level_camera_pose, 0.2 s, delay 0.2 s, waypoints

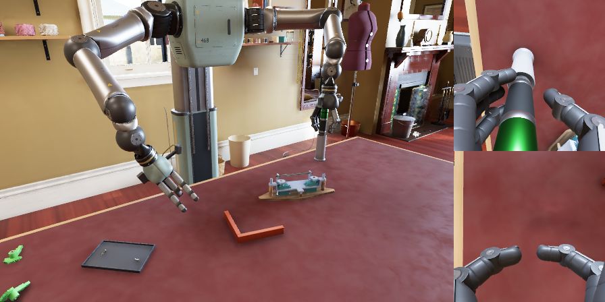R -166 437 817, 42 87 27, 54 0 -84, 15, tips 0 -18 129, 23 100 132, 0 15 130, -23 103 129. L 406 350 1192, -3 100 -5, 54 -3 -84, 45, tips 0 26 145, 23 -24 146, 0 -37 147, -23 -24 146. Base. Camera 1256, -1 35 94, 100 2 0
R458609454542587527554500416015t500500500i500500500m500500500r500500500 L601587548497600495554497416045t500500500i500500500m500500500r500500500 B500500500

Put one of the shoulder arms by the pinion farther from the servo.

Ri500504496 L601587548497600494554497416054t500506500i500493500m500498500r500494500 B499501500
